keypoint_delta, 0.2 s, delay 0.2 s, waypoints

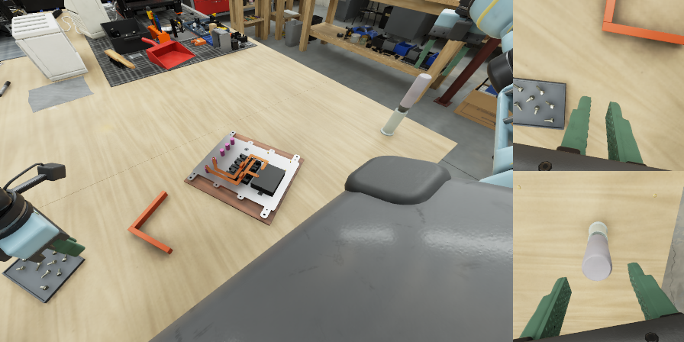R 512 253 582, -1 100 0, 78 1 -62, 62. L -358 381 113, 0 100 0, 87 0 -48, 18. Base. Head -36 52. Camera 502, 0 79 61, 100 0 0

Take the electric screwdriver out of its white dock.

R501504501502501502503500503 L501499499500500502500500502 B500500500
